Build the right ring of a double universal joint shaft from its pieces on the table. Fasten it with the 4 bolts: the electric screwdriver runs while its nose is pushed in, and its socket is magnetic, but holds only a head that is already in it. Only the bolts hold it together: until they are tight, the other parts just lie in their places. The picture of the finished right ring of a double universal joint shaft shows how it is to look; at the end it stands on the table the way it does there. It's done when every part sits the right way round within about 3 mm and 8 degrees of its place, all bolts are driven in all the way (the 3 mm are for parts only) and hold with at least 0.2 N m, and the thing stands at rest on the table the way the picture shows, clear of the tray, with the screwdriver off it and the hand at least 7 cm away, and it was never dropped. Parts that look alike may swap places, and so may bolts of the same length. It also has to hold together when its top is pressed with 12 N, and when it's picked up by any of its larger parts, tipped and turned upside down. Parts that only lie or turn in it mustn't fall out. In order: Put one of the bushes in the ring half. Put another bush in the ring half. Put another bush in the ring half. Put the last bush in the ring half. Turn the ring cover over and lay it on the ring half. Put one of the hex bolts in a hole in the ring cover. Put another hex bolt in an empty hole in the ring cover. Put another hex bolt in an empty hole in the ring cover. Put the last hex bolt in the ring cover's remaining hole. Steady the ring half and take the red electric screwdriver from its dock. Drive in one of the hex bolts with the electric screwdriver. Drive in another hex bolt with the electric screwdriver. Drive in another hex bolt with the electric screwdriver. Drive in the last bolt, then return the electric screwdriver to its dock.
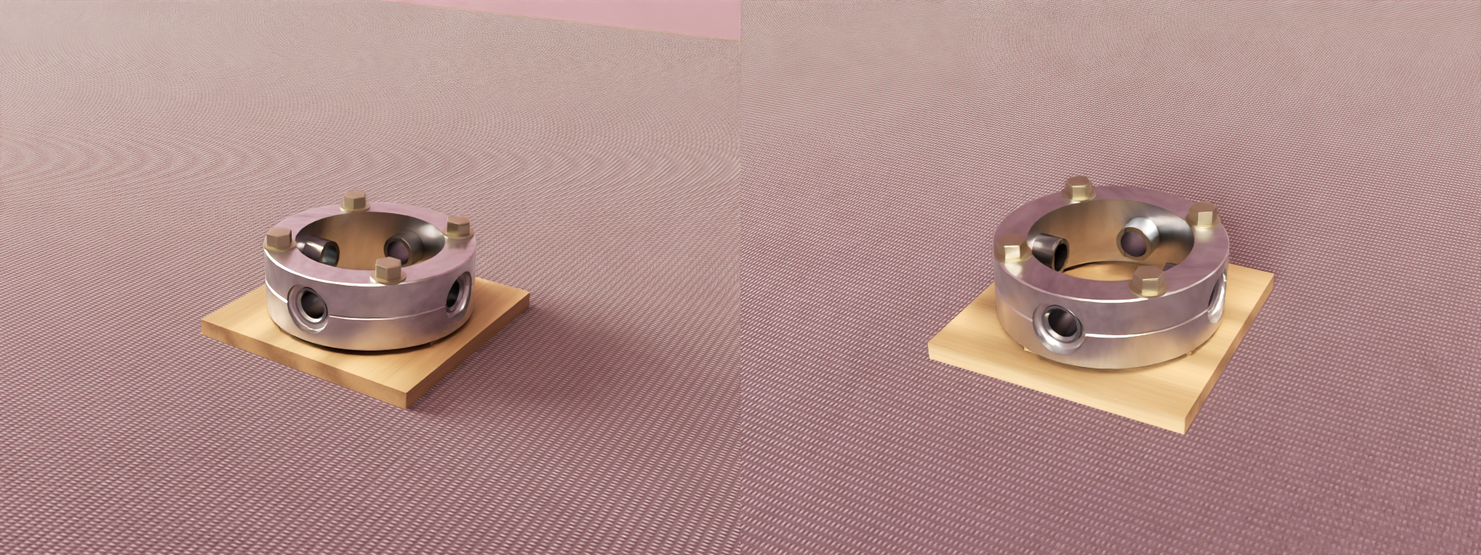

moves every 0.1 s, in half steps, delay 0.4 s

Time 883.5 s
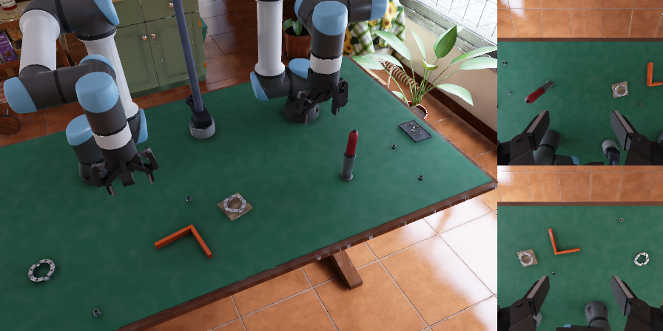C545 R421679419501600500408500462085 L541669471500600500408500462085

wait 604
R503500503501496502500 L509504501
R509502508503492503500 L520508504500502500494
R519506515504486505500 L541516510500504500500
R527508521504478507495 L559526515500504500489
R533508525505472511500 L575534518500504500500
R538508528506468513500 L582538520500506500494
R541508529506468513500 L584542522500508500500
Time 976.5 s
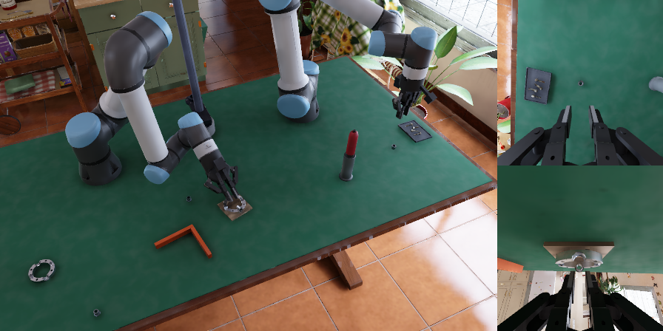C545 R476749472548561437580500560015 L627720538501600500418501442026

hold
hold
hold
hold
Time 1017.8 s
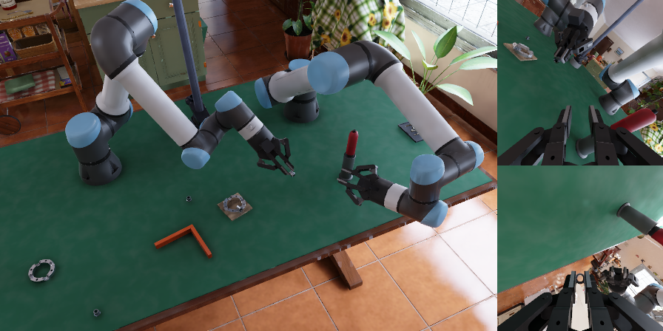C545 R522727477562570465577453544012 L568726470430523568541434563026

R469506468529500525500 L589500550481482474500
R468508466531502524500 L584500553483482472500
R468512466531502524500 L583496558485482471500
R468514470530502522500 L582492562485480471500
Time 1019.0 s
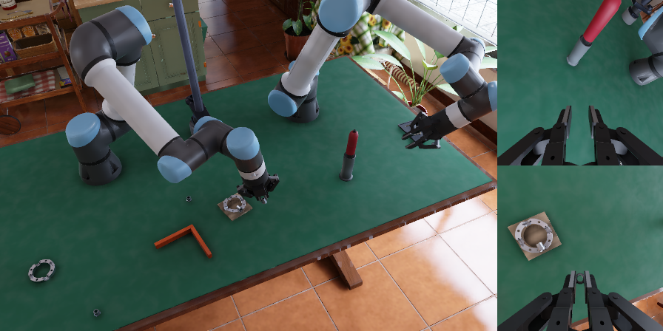C545 R501734456515596523597481518012 L626723506442579519474459587026

R471524469530500516500 L549494581499478469500
R478536476523500514500 L545494582499478469500
R484538484516500510500 L538492587501478468500
R494532494 L532494588501478470500
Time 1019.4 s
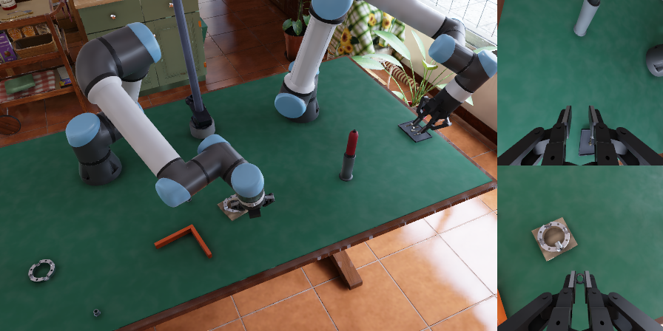C545 R494738448502589546599492513012 L639722524459591506451472583026

R499520498 L526496582502480472500
R501510502 L520498571503482476500
L515496556504486480500
R500500500 L511498536504490486500
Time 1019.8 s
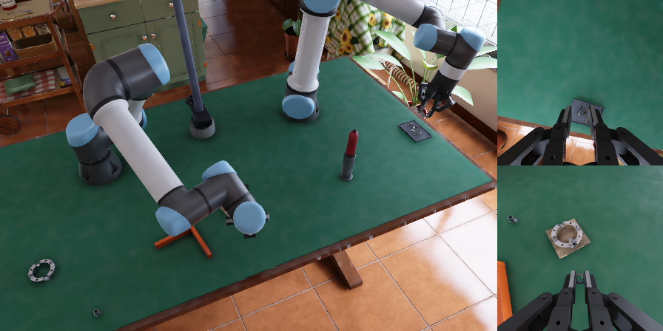C545 R489745443494579561599499511012 L649721542479598500433486573026

L505500517
L501500504501498497500
hold
hold
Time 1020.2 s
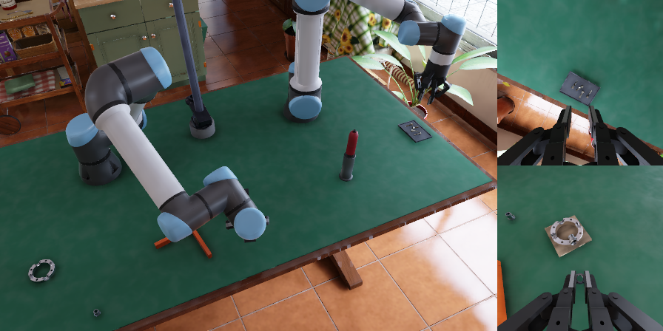C545 R489748443493579561599499511012 L654720559497600499422499563026

L500500500
hold
hold
hold
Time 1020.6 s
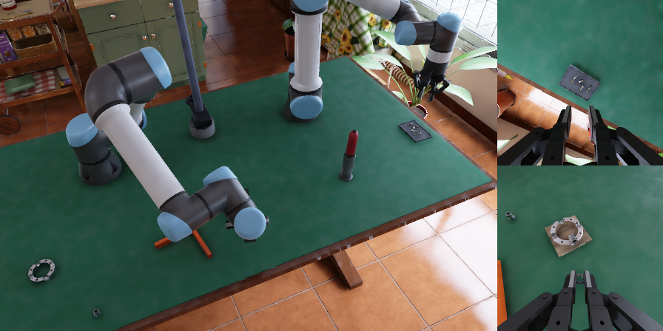C545 R489748443493579561599499511012 L655720561500600500420501560026

hold
R500502500
R500510500
R500520500499500503500
R502528499497500503500
R502530499
R500524500
R500514500
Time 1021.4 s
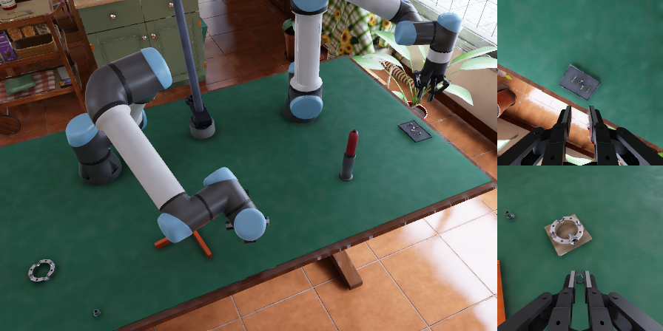C545 R489749443493579561599500511012 L655720561500600500420500560026

hold
hold
hold
hold
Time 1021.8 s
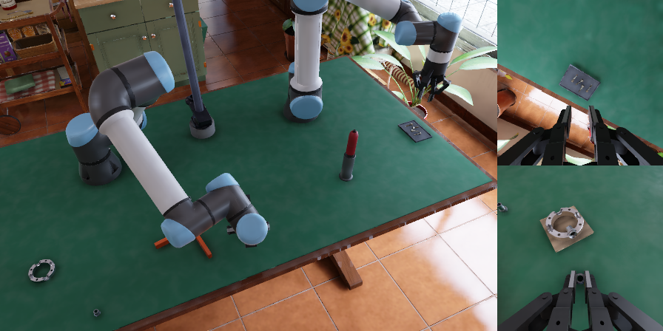C545 R489755442492579560599501511012 L655720561500600500420500560026

hold
R500504500498500501514
R500504500498500501510
R498504501500500500500
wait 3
R500502500
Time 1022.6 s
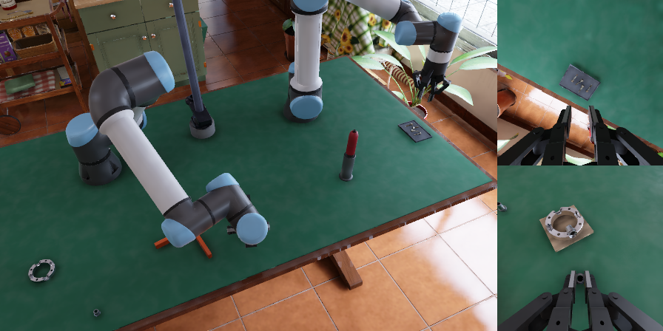C545 R489755442492580560599501511012 L655720561500600500420500560026

hold
hold
R501502497
R500504494501500497500
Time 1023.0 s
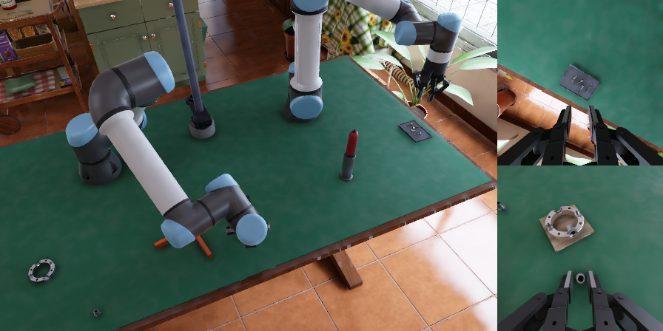C545 R489755442492579560599501511022 L655720561500600500420500560026

R500504494
R501502496501500497500
R501502496502500499500
hold
hold
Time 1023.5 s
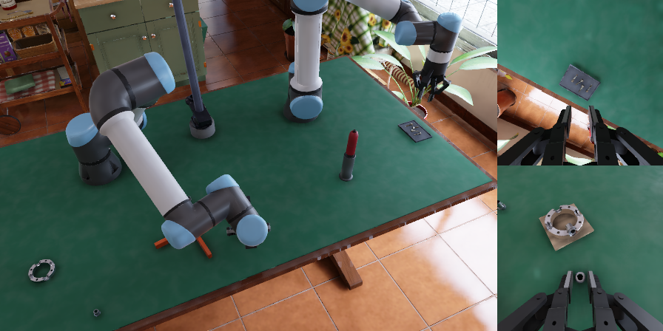C545 R489756442493579560599501511022 L655720561500600500420500560026

hold
hold
R499500498
hold
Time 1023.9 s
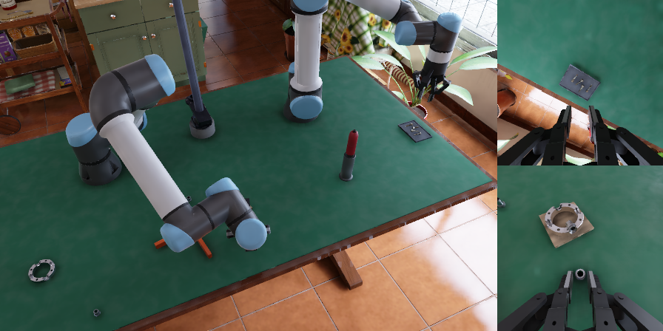C545 R489756441493579561599500511022 L655720561500600500420500560026

hold
hold
R500500500500500500485
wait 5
R500502500
hold
hold
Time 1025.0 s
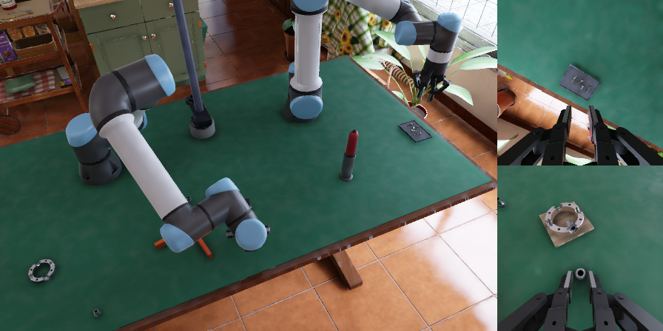C545 R489756441493579561599500511022 L655720561500600500420500560026

hold
hold
hold
hold
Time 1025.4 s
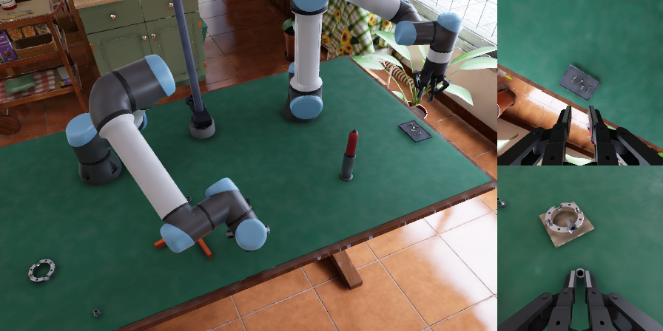C545 R489756441493579561599500511012 L655720561500600500420500560026

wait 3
R501498502
R501490502
R500474500
R501450497497502499500
R501438502494504500500
R497454511483510499500
R497476518475516500500
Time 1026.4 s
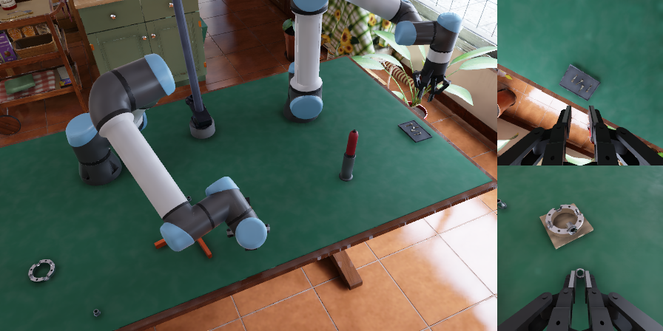C545 R489755441493579561599500511012 L655720561500600500420500560026

R496486522470520499500
R496492522468520499500
R496494522469520501500
R496494520470520503500
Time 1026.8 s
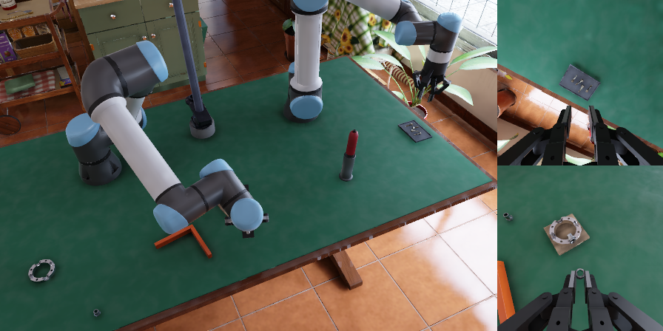C545 R489744442497584554600500506012 L655720561500600500420500560026

R496494520468520504500
R498494520468520504500
R496494522470520505500
R496496520471520507500
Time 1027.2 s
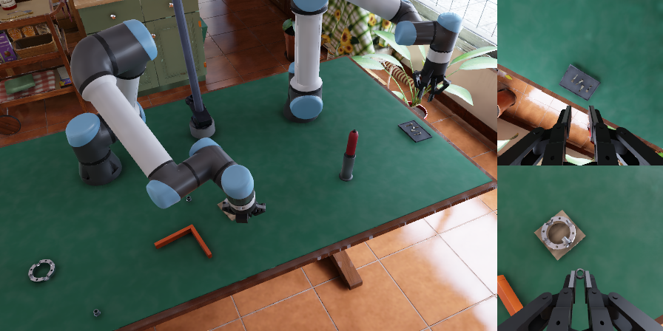C545 R488742447503594534600500490012 L655720561500600500420500560026

R496496520469520510500
R496496520472520511500
R496498520472520511500
R494498521473520513500
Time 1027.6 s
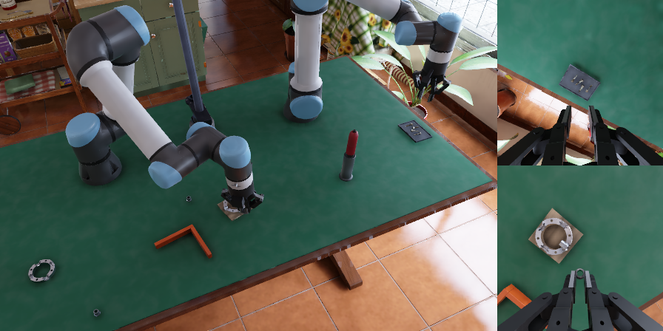C545 R487741451504599511597499475012 L655720561500600500420500560026

R495498518471518513500
R493500519471518515500
R491502519474520517500
R494502521476520518500
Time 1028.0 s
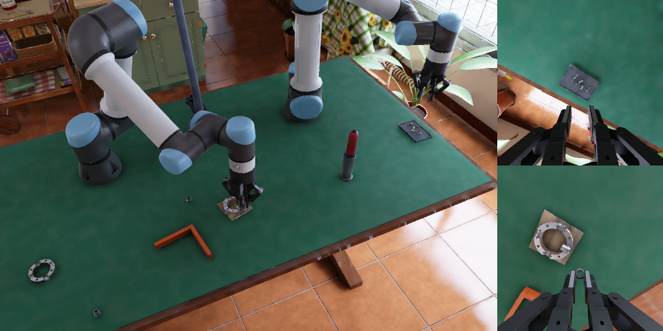C545 R486741456496599490592499460012 L655720561500600500420500560026

R494500521476520518500
R494498521474520519500
R493498519477520520500
R494502521477520522500
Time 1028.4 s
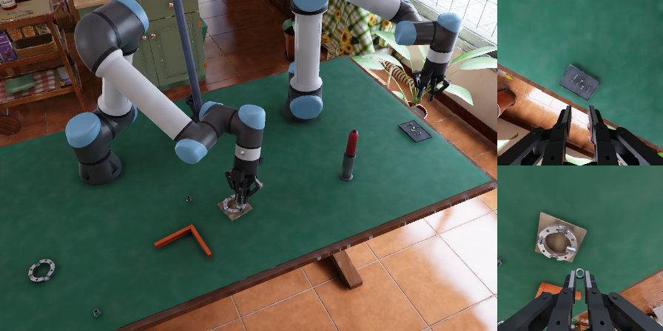C545 R484740460483594472585499447012 L655720561500600500420500560026

R494500521477520522500
R494500521480520523500
R492500521480520523500
R492506521482518522500
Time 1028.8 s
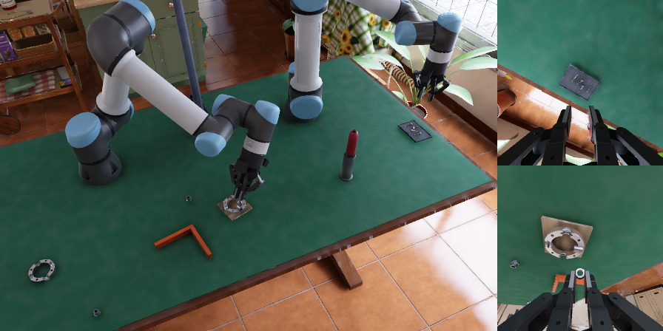C545 R483740464465584459575500434012 L655720561500600500420500560026

R495516518485516519500
R498526513490512516500
R499528509
R499524503
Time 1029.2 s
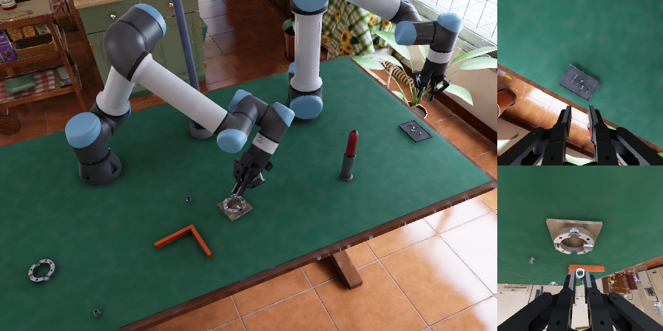C545 R481740469446570453565499424012 L655720561500600500420500560026

R502512499
hold
R500500500
hold
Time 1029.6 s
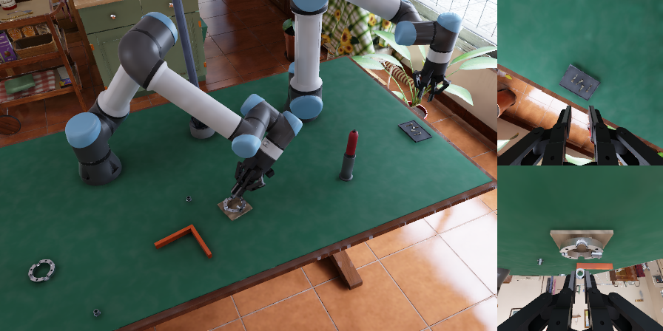C545 R481746472437562453560500420012 L655720561500600500420500560026

hold
hold
hold
hold
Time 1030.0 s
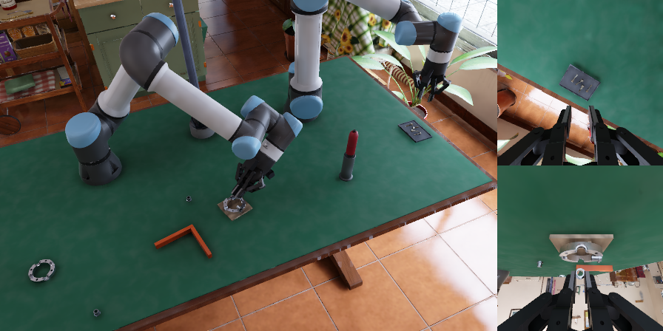C545 R481747472437562453560500420012 L655720561500600500420500560026

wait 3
R494502495500502500500
R488506489
R480512483
R474516479
R480518483
R491520492
R497514499
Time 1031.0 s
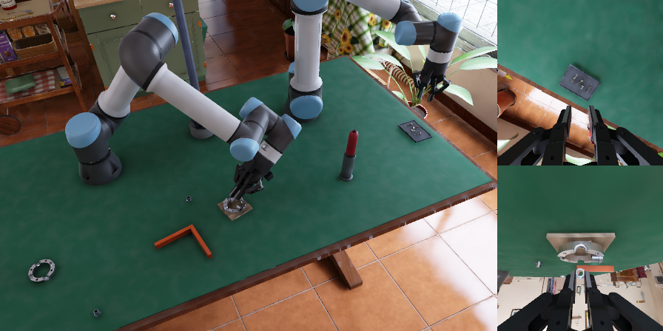C545 R479748470437562454559500419012 L655720561500600500420500560026

R497506499
hold
R497500499
R500500500
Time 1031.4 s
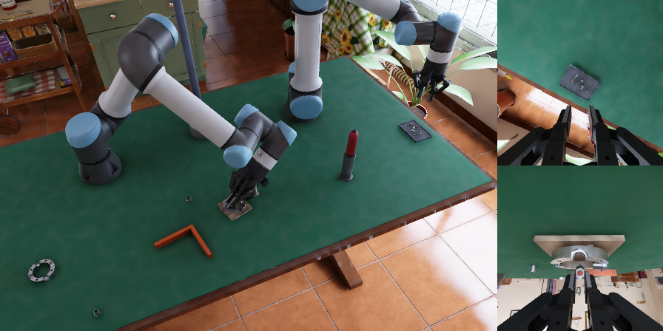C545 R476752467436562454559500419012 L655720561500600500420500560026

R502502499
hold
R501500502
R501500502
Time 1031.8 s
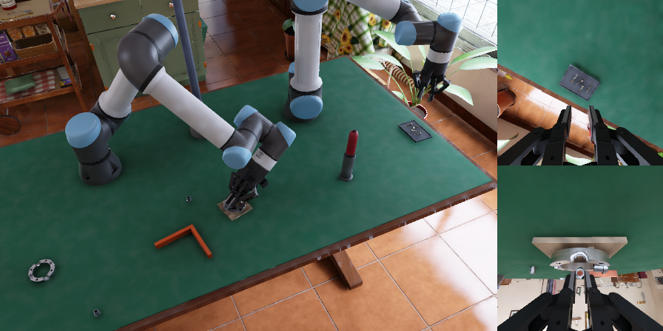C545 R475752467437562454559500419012 L655720561500600500420500560026

R500500500
R497502499
hold
hold
